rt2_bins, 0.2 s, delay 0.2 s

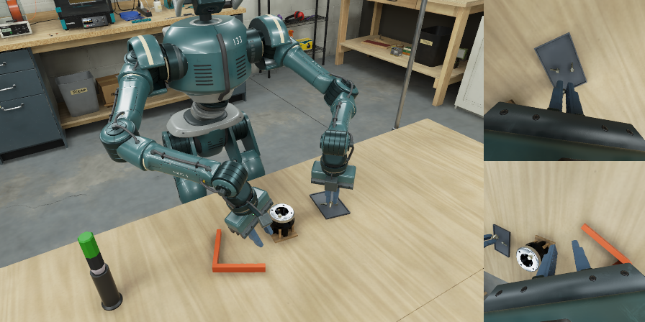R 580 -118 81, 5 34 -94, 35 -89 -30, 30. L 527 140 53, -9 14 -99, 74 67 3, 8. Base. Camera 1119 -418 721, -75 35 -56, 46 89 -5

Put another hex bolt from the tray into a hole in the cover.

0 128 128 128 128 128 128 186 129 117 138 131 95 81 255 128 128 128
